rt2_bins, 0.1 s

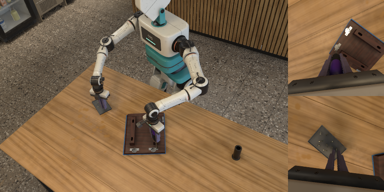R 576 -37 31, 0 0 -100, -50 87 0, 10. L 498 467 141, -1 0 -100, 5 -100 0, 31. Base. Camera 974 1223 1479, -34 -59 -74, -80 59 -10

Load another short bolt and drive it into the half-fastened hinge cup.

0 128 128 128 128 128 128 235 128 128 128 128 128 128 208 128 128 128
